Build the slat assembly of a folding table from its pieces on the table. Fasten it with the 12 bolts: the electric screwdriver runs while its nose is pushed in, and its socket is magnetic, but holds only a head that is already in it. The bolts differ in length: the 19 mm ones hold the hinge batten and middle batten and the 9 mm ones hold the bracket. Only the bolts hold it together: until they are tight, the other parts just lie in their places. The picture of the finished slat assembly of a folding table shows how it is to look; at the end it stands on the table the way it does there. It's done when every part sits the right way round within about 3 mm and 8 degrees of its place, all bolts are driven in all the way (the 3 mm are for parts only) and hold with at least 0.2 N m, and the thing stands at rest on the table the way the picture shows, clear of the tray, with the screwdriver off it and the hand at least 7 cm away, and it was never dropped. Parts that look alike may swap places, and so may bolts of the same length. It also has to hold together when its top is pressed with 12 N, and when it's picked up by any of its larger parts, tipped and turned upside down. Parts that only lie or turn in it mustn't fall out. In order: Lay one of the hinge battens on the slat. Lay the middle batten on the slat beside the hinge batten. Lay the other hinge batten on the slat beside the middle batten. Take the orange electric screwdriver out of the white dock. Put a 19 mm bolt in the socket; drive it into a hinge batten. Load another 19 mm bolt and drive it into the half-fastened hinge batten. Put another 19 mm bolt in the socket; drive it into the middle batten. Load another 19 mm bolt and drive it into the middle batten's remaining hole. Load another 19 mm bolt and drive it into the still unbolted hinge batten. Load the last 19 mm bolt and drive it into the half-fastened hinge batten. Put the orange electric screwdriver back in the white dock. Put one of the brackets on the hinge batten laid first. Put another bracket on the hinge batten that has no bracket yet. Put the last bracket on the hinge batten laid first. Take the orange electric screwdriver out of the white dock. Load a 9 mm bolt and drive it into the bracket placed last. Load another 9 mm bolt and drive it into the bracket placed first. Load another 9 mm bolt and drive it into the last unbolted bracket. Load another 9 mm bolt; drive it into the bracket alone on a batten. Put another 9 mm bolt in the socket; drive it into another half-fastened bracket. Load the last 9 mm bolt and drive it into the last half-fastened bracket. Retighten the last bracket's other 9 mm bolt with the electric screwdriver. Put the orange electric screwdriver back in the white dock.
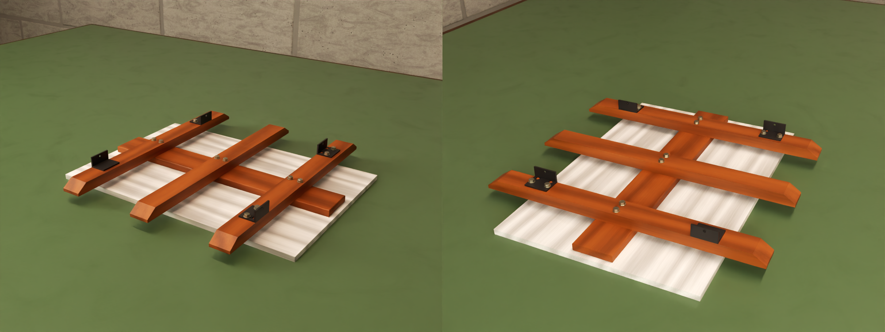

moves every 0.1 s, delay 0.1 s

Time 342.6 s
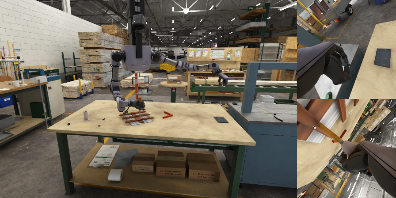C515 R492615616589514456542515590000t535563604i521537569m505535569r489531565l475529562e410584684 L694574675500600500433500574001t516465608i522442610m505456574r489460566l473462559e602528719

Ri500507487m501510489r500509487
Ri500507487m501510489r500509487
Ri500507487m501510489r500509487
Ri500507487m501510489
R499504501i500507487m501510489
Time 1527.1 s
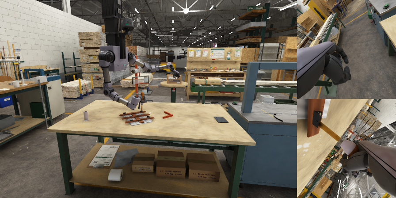C515 R495615686587511548451512587000t535563603i521537568m505536568r489532564l475529562e395586668 L601577840500600500403500474002t516466609i522442610m505457574r489460566l473462559e500538811

Ri499510489m503510489r502512488l500511484
Ri499510489m503510490r502512488l500511484
R498501500500500497500i499509488m503510490r502511488l500511484
R496497501499500495500i499509488m503510490r502511488l500511484
R491495503497500491500i499509488m503510489r502511488l500511484
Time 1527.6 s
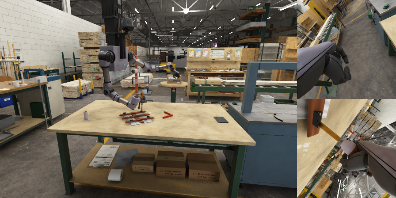C515 R495614686587510548451512587000t535563603i521537568m505536568r489532564l475529562e395586668 L601577840500600500403500474002t516466609i522442610m505457574r489460566l473462559e500538811

R486496505495500486500i499509488m503510489r502512488l500511484
R482498507495499482500i499509488m503510489r502512488l500511484
R480499507494499481500i499509488m503510489r502512488l500511484
R479500507493500480500i499510489m503510490r502512488l500511484
R479500507493500480500i499510489m503510490r502512488l500511484
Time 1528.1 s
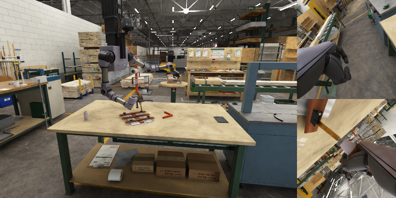C515 R488612689588494548456529585000t535563603i521537568m505536568r489532564l475529562e387585672 L601577840500600500403500474002t516466609i522442610m505457574r489460566l473462559e500538811

R481501506494500482500i499510489m503510490r502511488l500511484
R486502504495500486500i499509488m503510489r502511488l500511484
R492501503497500491500i499509488m503510489r502511488l500511484
R497499501499499495500i499509488m503510489r502511488l500511484
R498496501i499509488m503510489r502512488l500511484
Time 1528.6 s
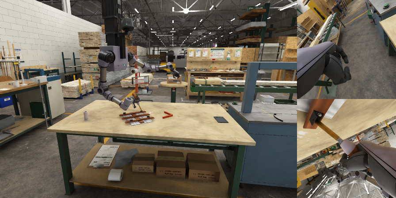C515 R480611692584476549466547582000t535563603i521537568m505536568r489532564l475529562e378583676 L601577841500600500403500474002t516466609i522442610m505457574r489460566l473462559e500538811

R498492501i499509488m503510490r502512488l500511484
R498491502i499510488m503510490r502512488l500511484
Ri499510488m503510490r502512488l500511484
Ri499510489m503510489r502512488l500511484
Ri499510489m503510489r502512488l500511484
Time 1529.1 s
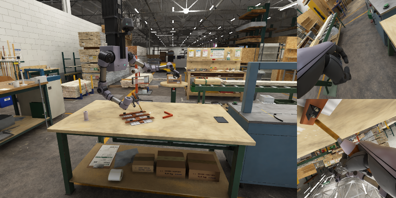C515 R478609692583474549466547582000t535563603i521537568m505536568r489532564l475529562e377583677 L601577841500600500403500474002t516466609i522442610m505457574r489460566l473462559e500538811

Ri499509488m503510489r502512488l500511484
Ri499509488m503510490r502512488l500511484
Ri499509488m503510490r502512488l500511484
Ri499510488m503510490r502512488l500511484
Ri499510488m503510489r502512488l500511484
Ri499510488m503510489r502512488l500511484
Ri499509488m503510489r502512488l500511484
Ri499510489m503510490r502512488l500511484
Ri499510489m503510490r502512488l500511484
Ri499509488m503510490r502512488l500511484
Ri499509488m503510489r502512488l500511484
Ri499509488m503510489r502512488l500511484
Ri499510488m503510489r502512488l500511484
Ri499510489m503510490r502512488l500511484
Ri499510489m503510490r502512488l500511484
Ri499509488m503510490r502512488l500511484
Ri499509488m503510489r502512488l500511484
Ri499509488m503510489r502512488l500511484
Ri499510488m503510489r502512488l500511484
Ri499510488m503510490r502512488l500511484
Ri499510489m503510490r502512488l500511484
Ri499510489m503510490r502512488l500511484
Ri499509488m503510489r502512488l500511484
Ri499509488m503510489r502512488l500511484
Ri499509488m503510489r502512488l500511484
Ri499510488m503510490r502512488l500511484
Ri499510488m503510490r502512488l500511484
Ri499510489m503510490r502512488l500511484
Ri499510488m503510490r502512488l500511484
Ri499509488m503510489r502512488l500511484
Ri499509488m503510489r502512488l500511484
Ri499509488m503510489r502512488l500511484
Ri499510489m503510490r502512488l500511484
Ri499510489m503510490r502512488l500511484
Ri499510489m503510490r502512488l500511484
Ri499509488m503510489r502512488l500511484
Ri499509488m503510489r502512488l500511484
Ri499509488m503510489r502512488l500511484
Ri499510488m503510490r502512488l500511484
Ri499510488m503510490r502512488l500511484
Ri499510489m503510490r502512488l500511484
Ri499510489m503510490r502512488l500511484
Ri499509488m503510489r502512488l500511484
Ri499509488m503510489r502512488l500511484
Ri499509488m503510489r502512488l500511484
Ri499510488m503510490r502512488l500511484
Ri499510488m503510490r502512488l500511484
Ri499510489m503510490r502512488l500511484
Ri499510489m503510489r502512488l500511484
Ri499509488m503510489r502512488l500511484
Ri499509488m503510489r502512488l500511484
Ri499509488m503510490r502512488l500511484
Ri499510488m503510490r502512488l500511485
Ri499510489m503510490r502512488l500511485
Ri499510489m503510489r502512488l500511484
Ri499509488m503510489r502512488l500511484
Ri499509488m503510489r502512488l500511484
Ri499509488m503510490r502512488l500511484
Ri499510488m503510490r502512488l500511484
Ri499510488m503510490r502512488l500511484
Ri499510489m503510489r502512488l500511484
Ri499510489m503510489r502512488l500511484
Ri499509488m503510489r502512488l500511484
Ri499509488m503510490r502512488l500511484
Ri499509488m503510490r502512488l500511484
Ri499510488m503510490r502512488l500511484
Ri499510488m503510489r502512488l500511484
Ri499510489m503510489r502512488l500511484
Ri499510489m503510489r502512488l500511484
Ri499509488m503510490r502512488l500511484
R500498500i499509488m503510490r502512488l500511484
R501486499499500500500i499509488m503510490r502512488l500511484
R502471498i499510488m503510490r502512488l500511484
R509458495498499497500i499510489m503510489r502512488l500511484
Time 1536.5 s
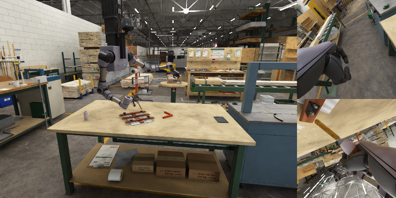C515 R479605692583473550467548581000t535563603i521537568m505536568r489532564l475529562e377583677 L601577841500600500403500474002t516466609i522442610m505457574r489460566l473462559e500538811

R517454493498498493500i499510489m503510489r502512488l500511484
R524450490497497490500i499509488m503510489r502512488l500511484
R527449488497497489500i499509488m503510490r502512488l500511484
R527450489496497489500i499509488m503510490r502512488l500511484
R526452490496497489500i499510488m503510490r502512488l500511484
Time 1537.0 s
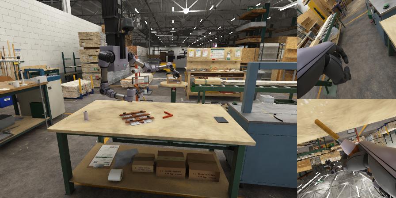C515 R488581688576464554471556578000t535563603i521537568m505536568r489532564l475529562e384584675 L601577841500600500403500474002t516466609i522442610m505457574r489460566l473462559e500538811

R526452490497497489500i499510489m503510489r502512488l500511484
R526453488497497489500i499510489m503510489r502512488l500511484
R527453486496497489500i499509488m503510489r502512488l500511484
R527453485496497489500i499509488m503510490r502512488l500511484
R526453486497497489500i499509488m503510490r502512488l500511484
